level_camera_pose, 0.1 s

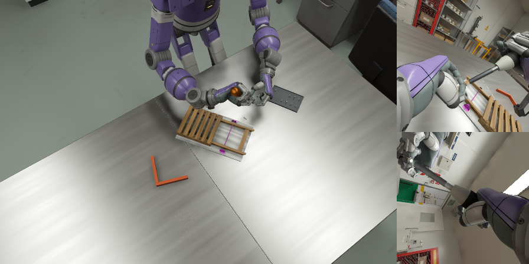R 171 859 548, 72 -7 -69, 57 -49 65, 0, tips 35 62 104, 20 36 70, 5 35 69, -9 32 64. L 192 995 637, -75 41 -51, -56 2 83, 0, tips 18 -41 106, 19 -53 107, 6 -45 63, -10 -43 56. Base. Camera 1100, -3 89 45, 100 3 0
R543715387572493431557451565000t500500500i500500500m500500500r500500500 L548749409425541449444502583000t500500500i500500500m500500500r500500500 B500500500

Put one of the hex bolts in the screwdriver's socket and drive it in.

R543715387572493431558451565000t499502499i501511488m501511489r499512488 Lt500496499i501505496r500501500
